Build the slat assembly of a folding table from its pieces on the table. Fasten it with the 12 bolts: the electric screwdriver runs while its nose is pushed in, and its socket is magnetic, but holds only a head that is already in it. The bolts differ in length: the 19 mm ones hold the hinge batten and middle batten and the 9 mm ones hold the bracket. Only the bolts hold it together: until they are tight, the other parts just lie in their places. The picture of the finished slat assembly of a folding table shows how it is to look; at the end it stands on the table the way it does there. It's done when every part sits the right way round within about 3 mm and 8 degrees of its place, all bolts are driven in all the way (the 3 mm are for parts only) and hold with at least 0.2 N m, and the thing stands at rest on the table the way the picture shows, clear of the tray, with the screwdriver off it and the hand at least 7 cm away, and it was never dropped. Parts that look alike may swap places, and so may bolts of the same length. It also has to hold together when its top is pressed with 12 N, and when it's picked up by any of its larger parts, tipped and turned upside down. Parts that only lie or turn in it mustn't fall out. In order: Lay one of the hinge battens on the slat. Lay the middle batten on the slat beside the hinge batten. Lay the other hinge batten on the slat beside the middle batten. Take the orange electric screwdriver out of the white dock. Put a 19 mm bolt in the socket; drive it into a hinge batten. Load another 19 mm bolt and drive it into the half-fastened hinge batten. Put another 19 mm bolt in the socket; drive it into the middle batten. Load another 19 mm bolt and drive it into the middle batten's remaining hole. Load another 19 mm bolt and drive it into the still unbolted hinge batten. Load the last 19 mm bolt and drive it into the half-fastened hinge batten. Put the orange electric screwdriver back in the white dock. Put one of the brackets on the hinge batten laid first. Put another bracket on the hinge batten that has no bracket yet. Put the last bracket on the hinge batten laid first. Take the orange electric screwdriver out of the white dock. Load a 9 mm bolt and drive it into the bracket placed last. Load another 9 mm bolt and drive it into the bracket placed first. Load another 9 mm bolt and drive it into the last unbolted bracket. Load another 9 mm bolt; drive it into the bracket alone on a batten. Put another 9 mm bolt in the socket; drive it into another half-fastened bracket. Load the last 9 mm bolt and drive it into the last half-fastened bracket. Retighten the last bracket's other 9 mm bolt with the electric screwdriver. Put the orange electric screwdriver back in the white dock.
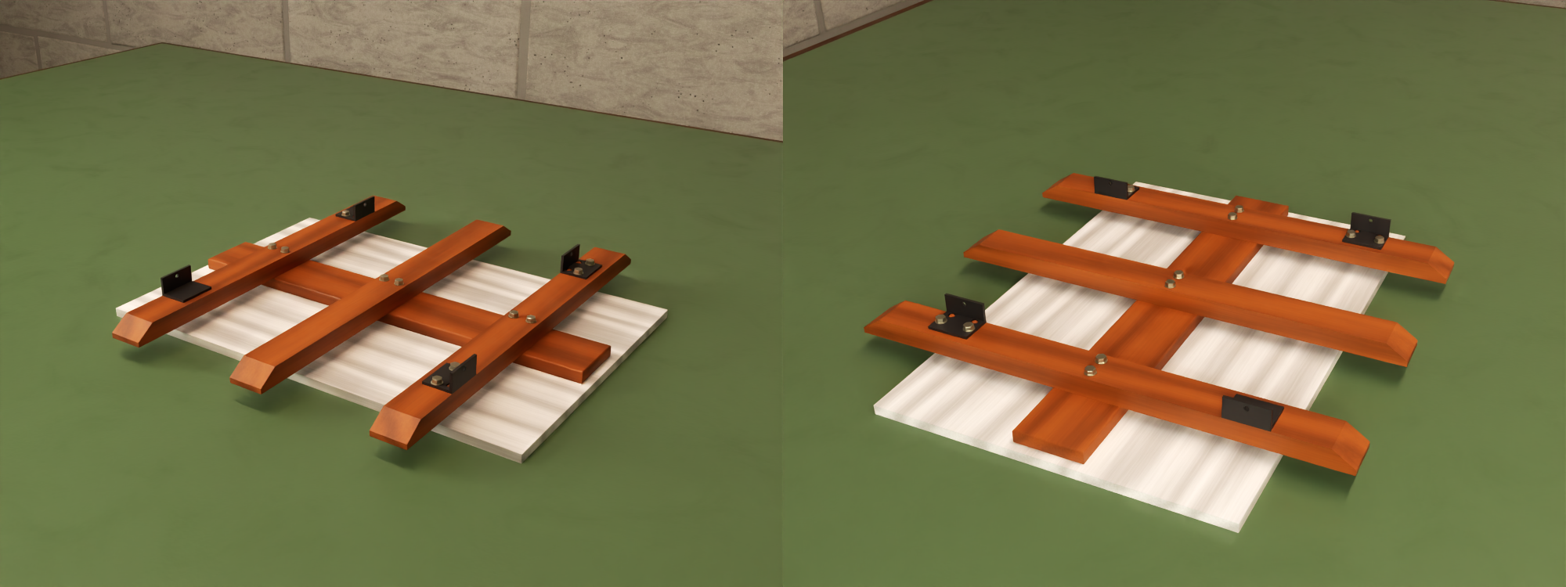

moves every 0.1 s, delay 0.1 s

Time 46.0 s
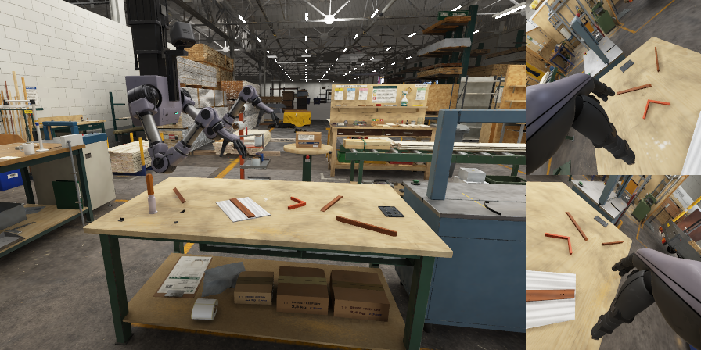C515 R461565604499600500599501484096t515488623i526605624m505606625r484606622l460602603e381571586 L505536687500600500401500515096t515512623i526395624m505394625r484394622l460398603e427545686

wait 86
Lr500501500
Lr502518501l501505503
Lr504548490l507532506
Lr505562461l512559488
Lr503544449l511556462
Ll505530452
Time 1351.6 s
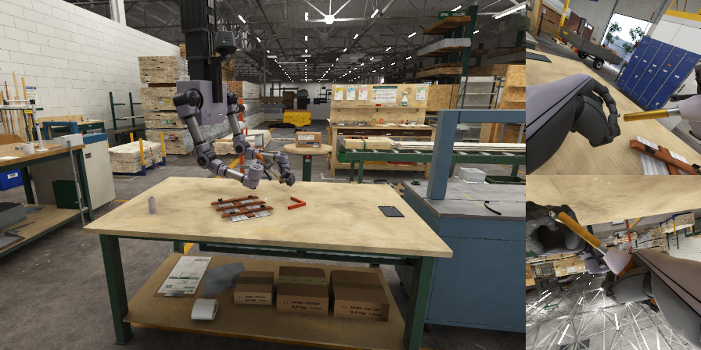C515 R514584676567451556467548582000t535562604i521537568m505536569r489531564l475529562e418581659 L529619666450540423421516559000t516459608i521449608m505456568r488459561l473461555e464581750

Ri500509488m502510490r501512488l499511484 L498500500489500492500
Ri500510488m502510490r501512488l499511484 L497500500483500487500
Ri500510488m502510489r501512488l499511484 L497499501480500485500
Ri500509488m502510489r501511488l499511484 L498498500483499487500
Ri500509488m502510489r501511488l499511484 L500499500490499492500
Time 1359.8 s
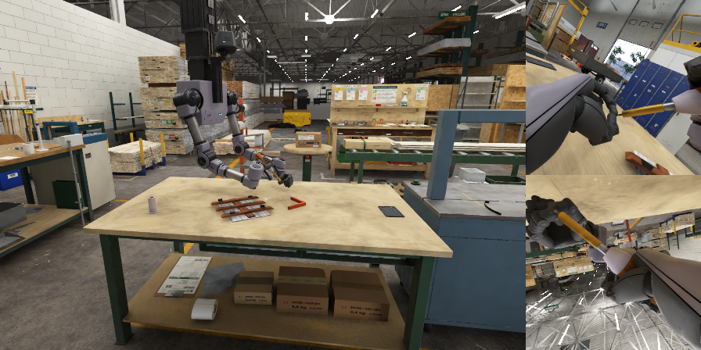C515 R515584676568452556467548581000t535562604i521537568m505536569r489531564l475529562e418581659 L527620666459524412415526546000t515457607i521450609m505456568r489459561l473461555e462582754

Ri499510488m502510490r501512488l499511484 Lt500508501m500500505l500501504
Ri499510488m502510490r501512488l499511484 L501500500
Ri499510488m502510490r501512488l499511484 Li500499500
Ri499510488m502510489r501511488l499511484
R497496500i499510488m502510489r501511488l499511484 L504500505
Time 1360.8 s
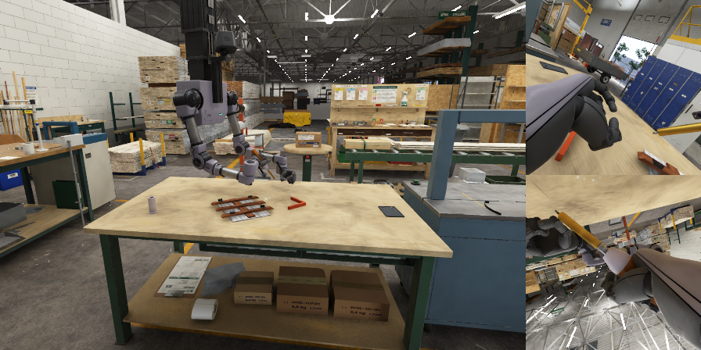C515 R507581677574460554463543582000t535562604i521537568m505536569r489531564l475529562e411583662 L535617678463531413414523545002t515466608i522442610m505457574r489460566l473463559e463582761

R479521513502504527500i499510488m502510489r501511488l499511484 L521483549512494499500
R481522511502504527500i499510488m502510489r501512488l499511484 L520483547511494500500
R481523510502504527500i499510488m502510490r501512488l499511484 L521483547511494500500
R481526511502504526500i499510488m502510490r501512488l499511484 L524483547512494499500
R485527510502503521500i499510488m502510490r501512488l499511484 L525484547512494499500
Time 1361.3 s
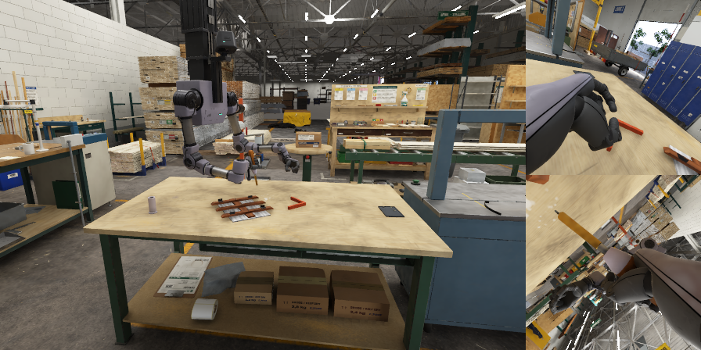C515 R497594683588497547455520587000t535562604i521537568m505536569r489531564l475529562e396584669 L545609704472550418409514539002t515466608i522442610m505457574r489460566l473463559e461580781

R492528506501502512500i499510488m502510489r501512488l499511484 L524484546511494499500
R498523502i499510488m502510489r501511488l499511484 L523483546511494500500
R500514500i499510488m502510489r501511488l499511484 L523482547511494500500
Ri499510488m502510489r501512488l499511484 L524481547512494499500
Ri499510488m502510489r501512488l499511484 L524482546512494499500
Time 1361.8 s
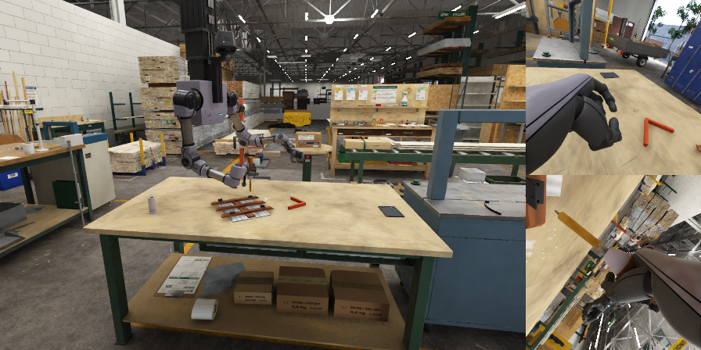C515 R494605685589508545454512588000t535562604i521537568m505536569r489531564l475529562e392584671 L558601728481566427405507532002t515466608i522442610m505457574r489460566l473463559e467572800

R500499500499500501500i499510488m502510489r501512488l499511484 L525482546512494499500
Ri499510488m502510490r501512488l499511484 L524484546511494500500
Ri499510488m502510490r501512488l499511484 L524484546511494500500
Ri499510488m502510490r501512488l499511484 L521483548512494500500
Ri499510488m502510489r501511488l499511484 L520483549512494499500t500499500
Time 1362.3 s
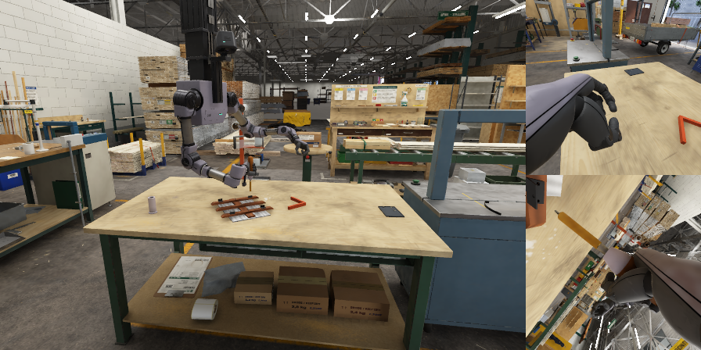C515 R494605685589509545454513588000t535562604i521537568m505536569r489531564l475529562e392584671 L570593753488579440403502523002t515466608i522442610m505457574r489460566l473463559e474558816

Ri499510488m502510489r501511488l499511484 L521484549512494499500
Ri499510488m502510489r501512488l499511484 L522485547512494500500
Ri499510488m502510489r501512488l499511484 L526484546512494500500
Ri499510488m502510489r501512488l499511484 L526484545512494499500
Ri499510488m502510489r501512488l499511484 L524482545512494499500
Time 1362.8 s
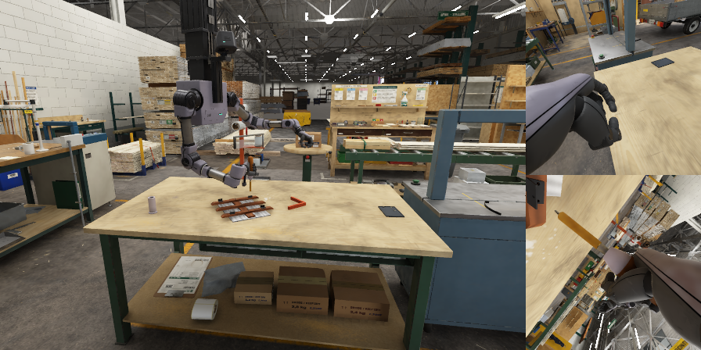C515 R494605685589509545454513588000t535562604i521537568m505536569r489531564l475529562e392584671 L582585778494590457401499512001t515465608i522442610m505457574r489460566l473463559e480543826

Ri499510488m502510490r501512488l499511484 L522482545512494500500
Ri499510488m502510490r501512488l499511484 L522483546512494500500
Ri499510488m502510490r501512488l499511484 L522485545512495499500
Ri499510488m502510489r501511488l499511484 L522484546512495499500
Ri499510488m502510489r501511488l499511484 L522484546512494499500
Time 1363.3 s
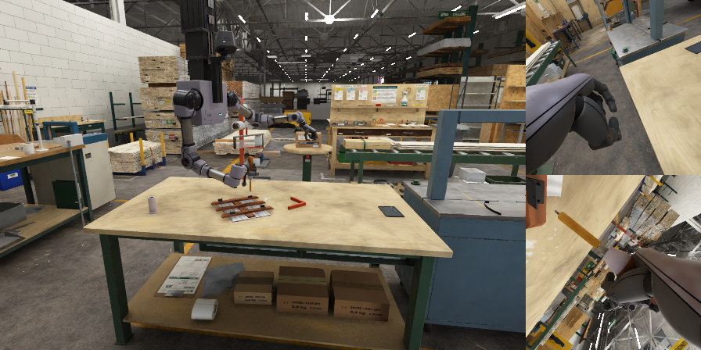C515 R494605685589509545454513588000t535562604i521537568m505536569r489531564l475529562e392584671 L593576803498597476400498502001t515465608i522442610m505457574r489460566l473463559e487537825

Ri499510488m502510489r501512488l499511484 L523485545512494499500
Ri499510488m502510489r501512488l499511484 L524488545513494500500
Ri499510488m502510489r501512488l499511484 L524491544513494500500
Ri499510488m502510489r501512488l499511484 L519500536510495500500
Ri499510488m502510490r501512488l499511484 L511517520506497499500
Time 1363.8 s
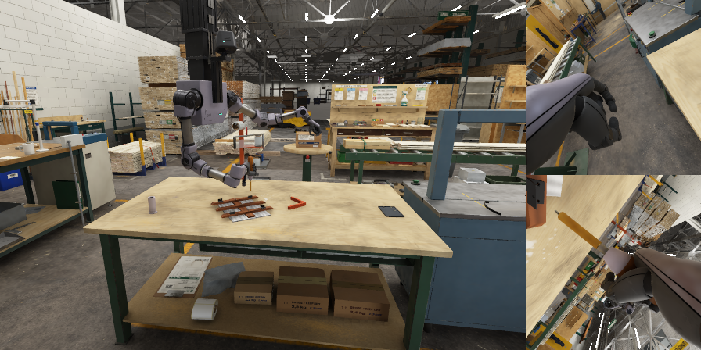C515 R494605685589509545455513588000t535562604i521537568m505536569r489531564l475529562e392584672 L604570827499600496400499491001t515465608i522442610m505457574r489460566l473463559e500536813

Ri499510488m502510490r501512488l499511484 L504525506
Ri499510488m502510490r501512488l499511484 L501519500502500500500
Ri499510488m502510489r501511488l499511484
Ri499510488m502510489r501511488l499511484
Ri499510488m502510489r501512488l499511484
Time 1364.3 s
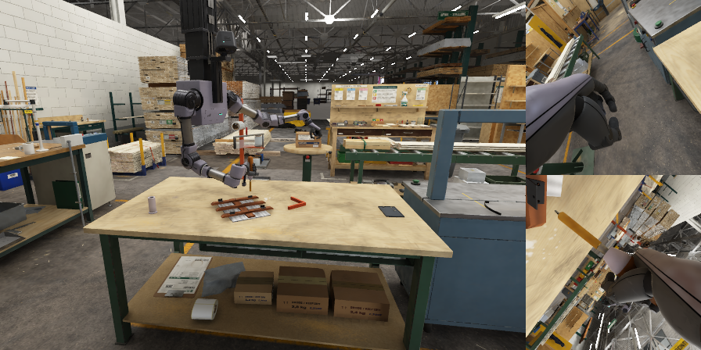C515 R494605685589509545454513588000t535562604i521537568m505536569r489531564l475529562e392584671 L606577831500600500401500490001t515465608i522442610m505457574r489460566l473463559e504537808

Ri499510488m502510489r501512488l499511484
Ri499510488m502510489r501512488l499511484
Ri499510488m502510490r501512488l499511484
Ri499510488m502510490r501512488l499511484 L500500499
Ri499510488m502510490r501512488l499511484
Ri499510488m502510489r501511488l499511484
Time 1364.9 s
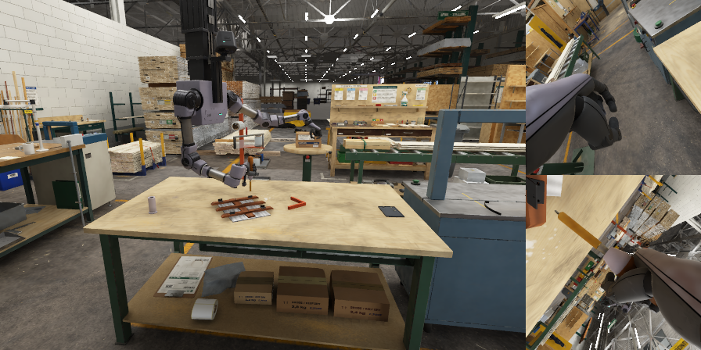C515 R494605685589509545454513588000t535562604i521537568m505536569r489531564l475529562e392584671 L606577830500600500401500490001t515465608i522442610m505457574r489460566l473463559e504537808

Ri499510488m502510489r501511488l499511484
Ri499510488m502510489r501512488l499511484
Ri499510488m502510489r501512488l499511484
Ri499510488m502510489r501512488l499511484
Ri499510488m502510490r501512488l499511484
Ri499510488m502510490r501512488l499511484
Ri499510488m502510490r501512488l499511484
Ri499510488m502510489r501512488l499511484
Ri499510488m502510489r501511488l499511484
Ri499510488m502510489r501511488l499511484
Ri499510488m502510489r501512488l499511484
Ri499510488m502510489r501512488l499511484
Ri499510488m502510489r501512488l499511484
Ri499510488m502510490r501512488l499511484
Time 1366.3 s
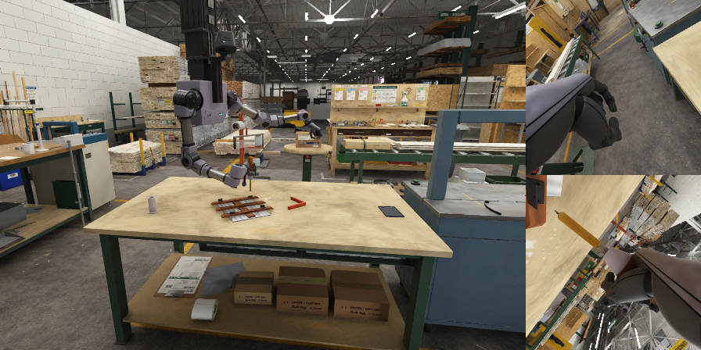C515 R494605685589509545454513588000t535562604i521537568m505536569r489531564l475529562e392584671 L606577830500600500401500490001t515465608i522442610m505457574r489460566l473463559e504537808

Ri499510488m502510490r501512488l499511484
Ri499510488m502510490r501512488l499511484
Ri499510488m502510489r501512488l499511484
Ri499510488m502510489r501511488l499511484
Ri499510488m502510489r501511488l499511484
Ri499510488m502510489r501512488l499511484
Ri499510488m502510489r501512488l499511484
Ri499510488m502510490r501512488l499511484
R501501500i499510488m502510490r501512488l499511484
R503506500i499510488m502510490r501512488l499511484
R504510500i499510488m502510489r501512488l499511484
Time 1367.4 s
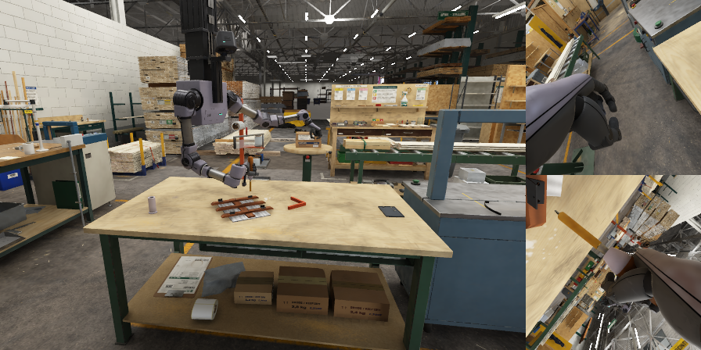C515 R494605685589509545454513588000t535562604i521537568m505536569r489531564l475529562e392584671 L606577830500600500401500490001t515465608i522442610m505457574r489460566l473463559e504537808

R503512500i499510488m502510489r501512488l499511484
R502510500i499510488m502510489r501512488l499511484
Ri499510488m502510489r501512488l499511484
Ri499510488m502510489r501512488l499511484
Ri499510488m502510490r501512488l499511484
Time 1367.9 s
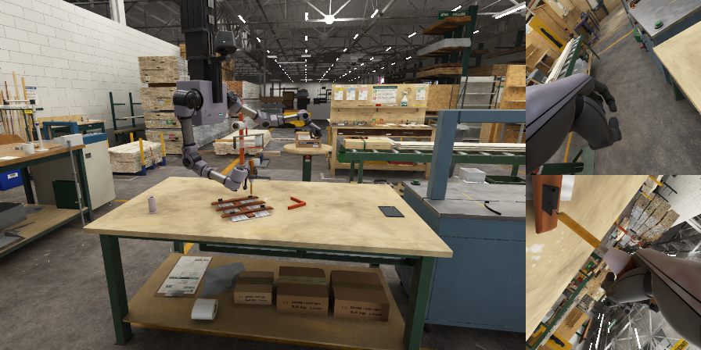C515 R495610685589509545454513588000t535562604i521537568m505536569r489531564l475529562e394584671 L606577830500600500401500490001t515465608i522442610m505457574r489460566l473463559e504537808

Ri499510488m502510490r501512488l499511484
Ri499510488m502510490r501512488l499511484
Ri499510488m502510489r501511488l499511484
Ri499510488m502510489r501511488l499511484
Ri499510488m502510489r501512488l499511484
Ri499510488m502510489r501512488l499511485
Ri499510488m502510489r501512488l499511485
Ri499510488m502510489r501511488l499511484
Ri499510488m502510490r501511488l499511484
Ri499510488m502510490r501512488l499511484
Ri499510488m502510490r501512488l499511484
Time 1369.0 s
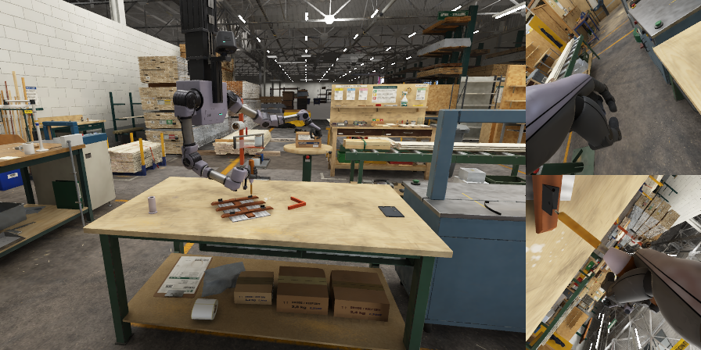C515 R496610685589509545454513588000t535562604i521537568m505536569r489531564l475529562e394584671 L606577830500600500401500490001t515465608i522442610m505457574r489460566l473463559e504537808

Ri499510488m502510489r501512488l499511484
Ri499510488m502510489r501512488l499511484
Ri499510488m502510489r501512488l499511484
Ri499510488m502510489r501512488l499511484
Ri499510488m502510489r501512488l499511484
Ri499510488m502510489r501512488l499511484
Ri499510488m502510490r501512488l499511484
Ri499510488m502510490r501512488l499511484
Ri499510488m502510490r501512488l499511484
Ri499510488m502510489r501511488l499511484
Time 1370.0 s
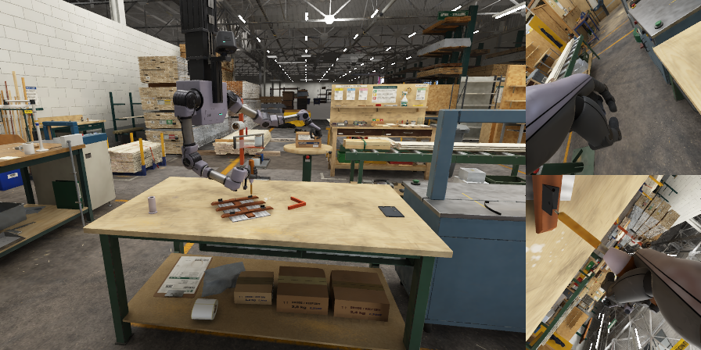C515 R496610685589509545454513588000t535562604i521537568m505536569r489531564l475529562e394584671 L606577830500600500401500490001t515465608i522442610m505457574r489460566l473463559e504537808

Ri499510488m502510489r501511488l499511484
Ri499510488m502510489r501512488l499511484
Ri499510488m502510489r501512488l499511484
Ri499510488m502510489r501512488l499511484
Ri499510488m502510490r501512488l499511484
Ri499510488m502510490r501512488l499511484
Ri499510488m502510490r501512488l499511484
Ri499510488m502510489r501512488l499511484
Ri499510488m502510489r501511488l499511484
Ri499510488m502510489r501511488l499511484
Ri499510488m502510489r501512488l499511484
Ri499510488m502510489r501512488l499511484
Ri499510488m502510490r501512488l499511484
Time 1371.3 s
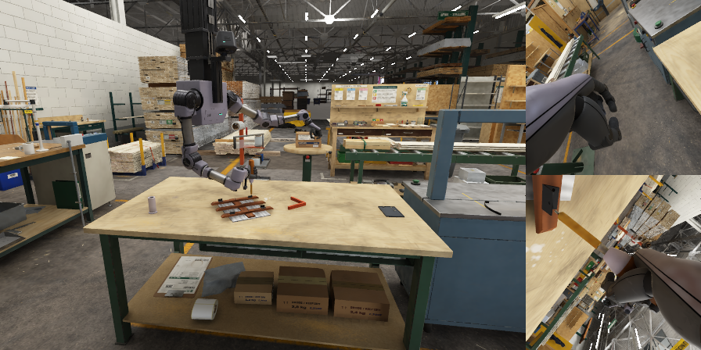C515 R496610685589509545454513588000t535562604i521537568m505536569r489531564l475529562e394584671 L606577830500600500401500490001t515465608i522442610m505457574r489460566l473463559e504537808

Ri499510488m502510490r501512488l499511484
Ri499510488m502510490r501512488l499511484
Ri499510488m502510489r501512488l499511484
R500500500i499510488m502510489r501511488l499511484
R500502500i499510488m502510489r501511488l499511484
R499504501i499510488m502510489r501512488l499511484
R499505501i499510488m502510489r501512488l499511484
R499505501i499510488m502510490r501512488l499511484
R500503500i499510488m502510490r501512488l499511484
R500502500i499510488m502510490r501512488l499511484
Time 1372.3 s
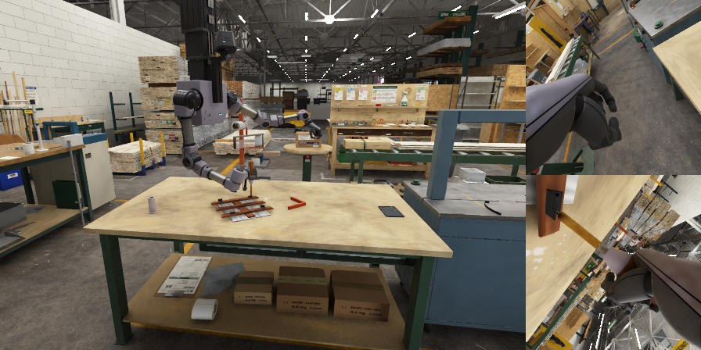C515 R495612686589509545454513588000t535562604i521537568m505536569r489531564l475529562e394584671 L606577830500600500401500490001t515465608i522442610m505457574r489460566l473463559e504537808

Ri499510488m502510489r501512488l499511484
R500501500i499510488m502510489r501512488l499511484
R500501499i499510488m502510489r501512488l499511484
R500502499i499510488m502510489r501512488l499511484
R499502499i499510488m502510489r501512488l499511484
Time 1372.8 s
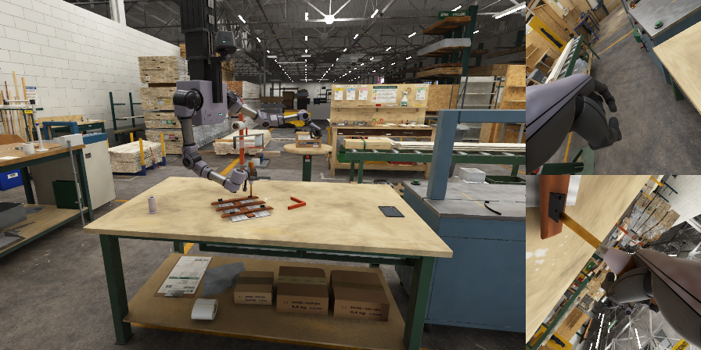C515 R495613686589509545454513588000t535562604i521537568m505536569r489531564l475529562e394584671 L606577830500600500401500490001t515465608i522442610m505457574r489460566l473463559e504537808

R500499500i499510488m502510489r501512488l499511485
Ri499510488m502510490r501512488l499511485
Ri499510488m502510490r501511488l499511484
Ri499510488m502510489r501511488l499511484
Ri499510488m502510489r501511488l499511484
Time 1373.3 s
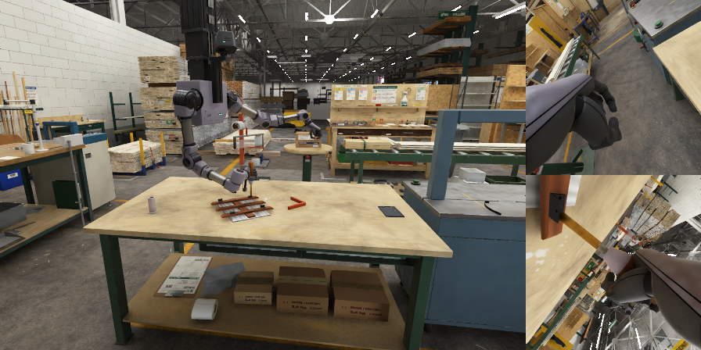C515 R495613685589509545455513588000t535562604i521537569m505536569r489531564l475529562e394584671 L606577830500600500401500490001t515465608i522442610m505457574r489460566l473463559e504537808

Ri499510488m502510489r501512488l499511484
Ri499510488m502510489r501512488l499511484
Ri499510488m502510490r501512488l499511484
R500500499i499510488m502510490r501512488l499511485
Ri499510488m502510490r501512488l499511485
